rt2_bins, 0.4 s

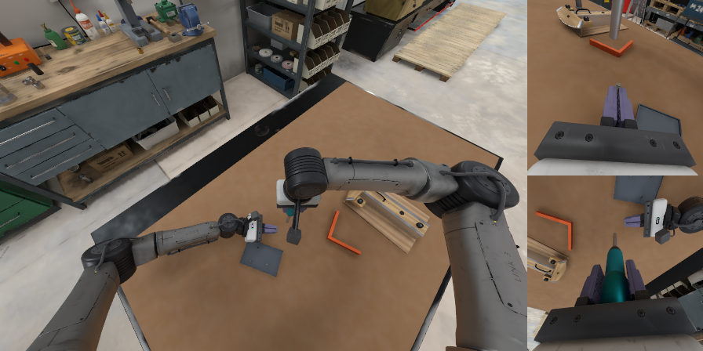R 399 -79 309, 3 -2 -100, -1 100 -2, 34. L 386 -36 73, -2 -96 -27, -100 2 -2, 2. Base. Head 0 60. Camera 227 0 763, 50 0 -87, 0 -100 0

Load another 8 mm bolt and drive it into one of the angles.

0 122 141 112 133 128 128 255 131 121 131 128 133 133 255 128 128 128 128 128
